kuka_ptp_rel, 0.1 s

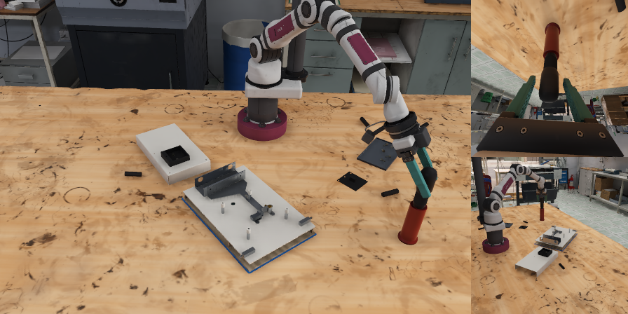R joints -29 45 72 20 42 -62, 503 366 180, 29 50 -82, -87 50 0, 58. Camera 1276 -46 815, -80 -3 -60, -4 100 0

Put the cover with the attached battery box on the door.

PTP_REL {A1 0.35, A2 -1.63, A3 1.43, A4 -0.03, A5 0.39, A6 -0.40}
